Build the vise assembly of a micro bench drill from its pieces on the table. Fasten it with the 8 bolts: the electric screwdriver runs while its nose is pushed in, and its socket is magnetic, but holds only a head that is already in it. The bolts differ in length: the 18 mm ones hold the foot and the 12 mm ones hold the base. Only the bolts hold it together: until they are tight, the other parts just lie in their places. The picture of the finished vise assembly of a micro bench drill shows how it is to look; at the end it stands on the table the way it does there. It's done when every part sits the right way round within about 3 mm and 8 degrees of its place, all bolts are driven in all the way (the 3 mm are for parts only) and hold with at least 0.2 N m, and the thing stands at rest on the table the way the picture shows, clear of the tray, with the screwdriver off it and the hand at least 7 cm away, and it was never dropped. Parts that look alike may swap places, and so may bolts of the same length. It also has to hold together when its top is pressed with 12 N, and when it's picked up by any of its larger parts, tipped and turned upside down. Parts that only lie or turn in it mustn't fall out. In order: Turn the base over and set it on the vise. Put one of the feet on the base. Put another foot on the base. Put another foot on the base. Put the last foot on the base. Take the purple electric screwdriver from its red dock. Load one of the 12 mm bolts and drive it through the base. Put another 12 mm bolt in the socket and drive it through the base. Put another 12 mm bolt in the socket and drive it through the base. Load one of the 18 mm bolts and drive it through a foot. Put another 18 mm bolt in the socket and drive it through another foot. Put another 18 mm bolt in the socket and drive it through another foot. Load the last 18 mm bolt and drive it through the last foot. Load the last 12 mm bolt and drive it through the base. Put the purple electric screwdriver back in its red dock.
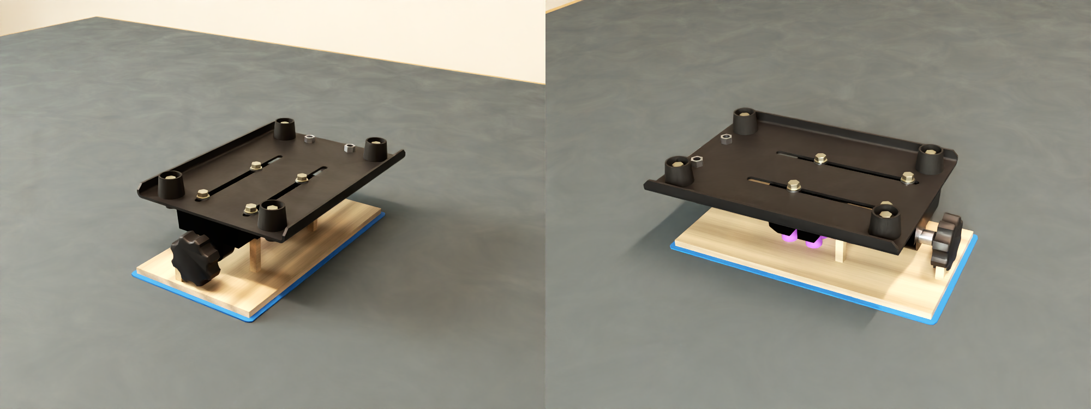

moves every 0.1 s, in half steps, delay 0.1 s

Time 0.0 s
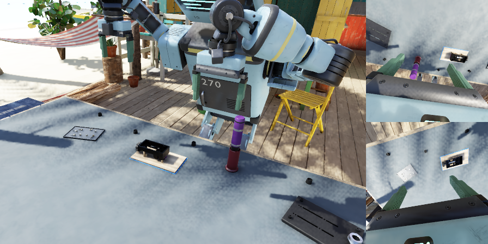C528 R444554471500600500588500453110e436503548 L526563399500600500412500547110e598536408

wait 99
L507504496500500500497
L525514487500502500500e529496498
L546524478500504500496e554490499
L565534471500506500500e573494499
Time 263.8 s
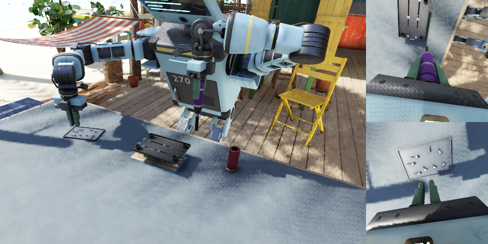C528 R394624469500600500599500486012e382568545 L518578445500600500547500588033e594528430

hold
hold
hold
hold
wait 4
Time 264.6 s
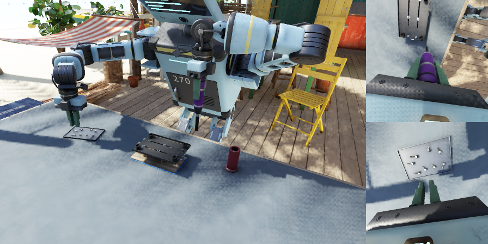C528 R394624469500600500599500486012e382568545 L518578445500600500547500588033e594528430

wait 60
R500500500500504500500
R502502503500518500500
R503502505501538502500
R504502507501556502500
R507504507501570502500
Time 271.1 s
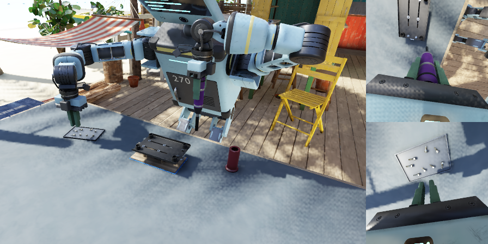C528 R394624470499600501596501472012e382568546 L518578445500600500547500588033e594528430

R507504507501576502500
R507504507501578502500e498498504
R506506510501578502500
R508504509499578503500
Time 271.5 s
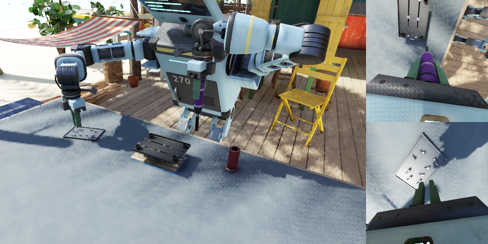C528 R396625471499600502566502425012e382569546 L518578445500600500547500588033e594529430

R507504507499578503500
R506506510501578502500
R506504510499578503500e500498504
R505504508499578503500
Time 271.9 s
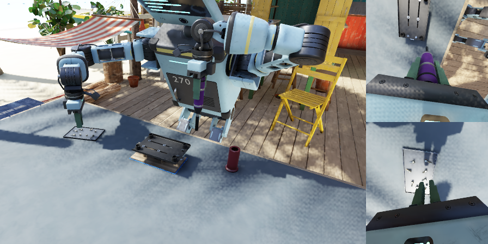C528 R397626473498600503513503401012e382570547 L518578445500600500547500588033e594529430

R505504508499578503500
R508506509500578504500
R508504509500576504500
R507506507499572503500e499500503
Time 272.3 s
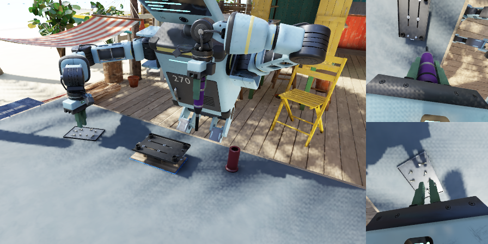C528 R399627475497600503455502411012e382571548 L518578445500600500547500588033e594528430

R504512507499560503500
R503520505499546503500
R502530503498526501500
R500530500
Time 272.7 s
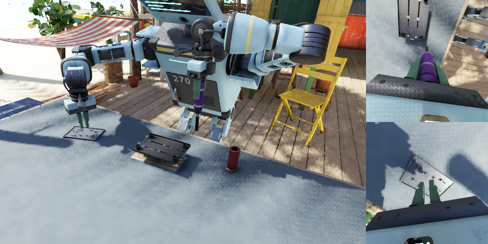C528 R400630477497600504420500440012e382572549 L518578445500600500547500588033e594528430

R500520500
R500506500500500500500
hold
hold
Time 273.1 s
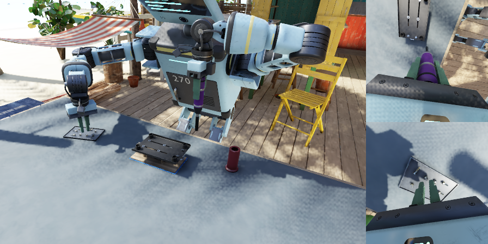C528 R400634477497600504418500443012e382574549 L518578445500600500547500588033e594528430

hold
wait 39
R503504501501504502500
R503508501501506502500
R503512501500504500500
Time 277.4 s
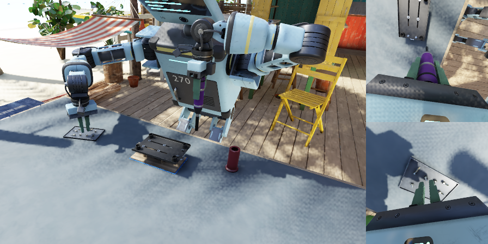C528 R400635477496600504417499445012e382574549 L518578445500600500547500588033e594528430

R502512499
R500512500
R501512502
R501508502
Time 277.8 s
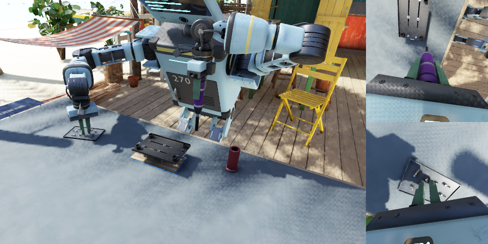C528 R400638477496600504416499446012e382575548 L518578445500600500547500588033e594528430

R500504500
R499504498
R500504500
R500504500
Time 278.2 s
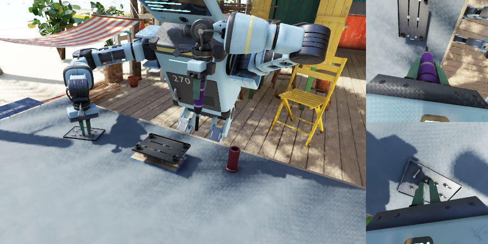C528 R401639477497600504416499446012e383576548 L518578445500600500547500588033e594528430

R498504501
R498504501
R500504500
R500500500
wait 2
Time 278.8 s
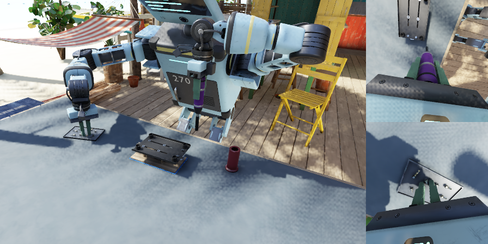C528 R400639477497600504416499446012e383576548 L518578445500600500547500588033e594528430

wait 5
R500498500500500500487
hold
hold
hold
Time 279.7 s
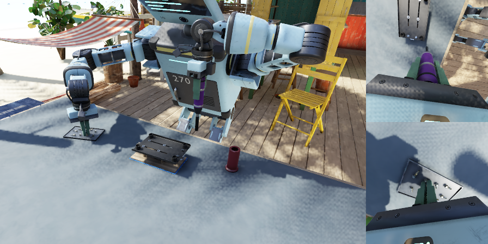C528 R400639477496600504416499446003e383576548 L518578445500600500547500588033e594528430

hold
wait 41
R503484501 L495488503
R504460500 L485474507
R529450494492494484500 L461474513
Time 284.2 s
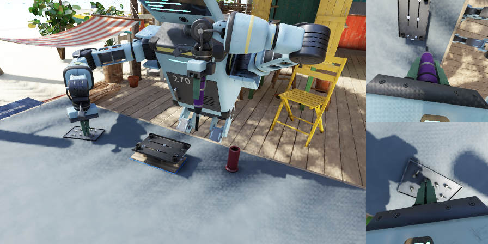C528 R401638477496600504416499446002e383576548 L518577445500600500547500588033e593528430

R570454487480484461500 L433488521
R597464481469478446500 L415498527e411478502
R608470477460476440500e498514542 L410498530
R613472476454476439500 L411496532
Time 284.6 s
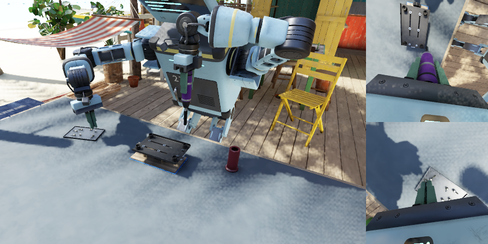C528 R414628474520598492423511437002e382575553 L505574449500600500547500588033e579524430

R613468476451476441500 L410496530
R609470478449478442500 L410498530
R605468479447482446500 L410498530e412494525
R595470483450488451500 L415500530
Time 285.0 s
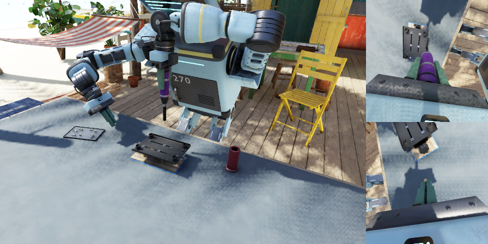C528 R438621469562572469443515419002e383582560 L485574456500600500547500588033e558521433

R580474485457492458500 L420498527
R561480488465494467500e517544504 L427498522e430500532
R544484491473496477500 L439500519
R526490496484500486500 L451498516
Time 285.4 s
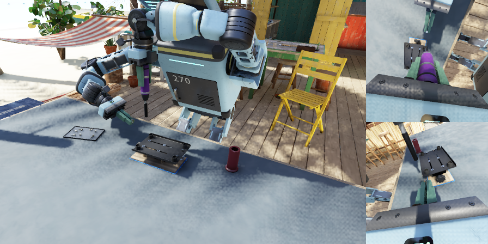C528 R456616466582537457452504412002e386592562 L467574462500600500547500588033e541521440

R511498498494500494500 L465498512
L479498508
L492498503
R501500502
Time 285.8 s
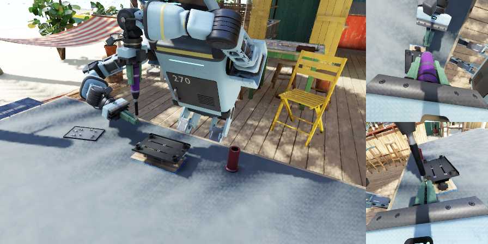C528 R459615465585528455453500412002e387596563 L459574465500600500547500588033e533522444

hold
hold
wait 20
L500502500
L498506501
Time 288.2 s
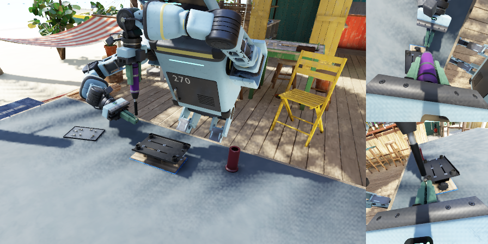C528 R459615465585528455453500412002e387596563 L459574465500600500547500588033e533522444

L498508501
L500508500
R500498500 L502508499
L500508500
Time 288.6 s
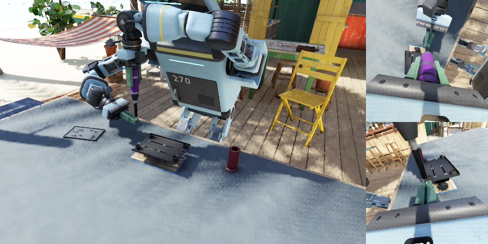C528 R459615465585528455453500412002e387596563 L459576465500600500547500588033e533523443

L500506500
L500504500
L500504500
L500506500e499496503
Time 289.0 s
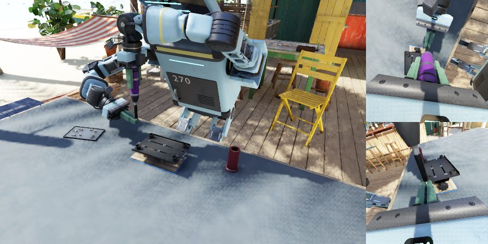C528 R459615465585529455453500412002e387596563 L459577465500600500547500588033e533524443

L500508500
L501508502
L501510502
L500510500
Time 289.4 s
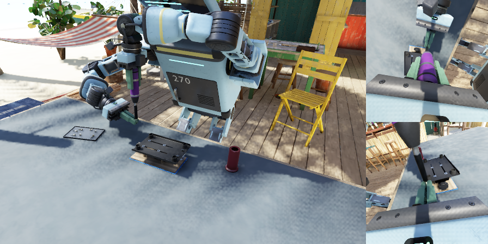C528 R459615465584529455453500412002e387596563 L459578465500600500547500588033e533523443

hold
hold
hold
hold
